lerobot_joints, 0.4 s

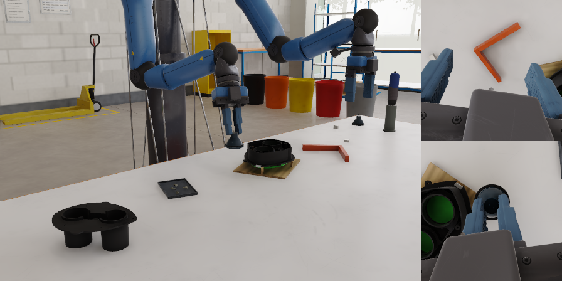R joints -19 -5 114 -17 -92 36, 462 -156 129, 35 -18 -92, -37 -93 4, 18. L joints 3 31 81 0 -112 -3, 606 245 201, 0 0 -100, 0 -100 0, 94. Torso joints 725. Base. Camera 1272 -910 389, -75 62 -25, 64 77 -1
{"right_j1.pos": -18.5, "right_j2.pos": -5.1, "right_j3.pos": 114.5, "right_j4.pos": -16.9, "right_j5.pos": -91.8, "right_j6.pos": 36.3, "right_grip.pos": 20, "left_j1.pos": 3.1, "left_j2.pos": 31.2, "left_j3.pos": 81.1, "left_j4.pos": 0.0, "left_j5.pos": -112.3, "left_j6.pos": -3.2, "left_grip.pos": 100, "t1.pos": 725.1, "forward.pos": 0.0, "left.pos": 0.0, "turn_left.pos": 0.0}

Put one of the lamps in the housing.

{"right_j1.pos": -27.4, "right_j2.pos": 2.6, "right_j3.pos": 107.4, "right_j4.pos": -18.0, "right_j5.pos": -94.3, "right_j6.pos": 41.4, "right_grip.pos": 0, "left_j1.pos": 3.1, "left_j2.pos": 31.2, "left_j3.pos": 81.2, "left_j4.pos": 0.0, "left_j5.pos": -112.4, "left_j6.pos": -3.1, "left_grip.pos": 100, "t1.pos": 725.1, "forward.pos": 0.0, "left.pos": -0.1, "turn_left.pos": 0.0}
